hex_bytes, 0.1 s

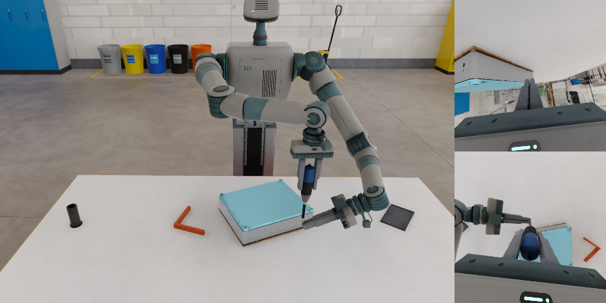R 267 634 975, -1 100 1, -100 -1 -6, 37. L 280 802 972, -89 46 1, -1 0 -100, 2. Base. Camera 896, 0 46 89, 100 1 0

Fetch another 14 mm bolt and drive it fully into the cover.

8047FD8217FF7FE813FEB800800800800800800F86800800800
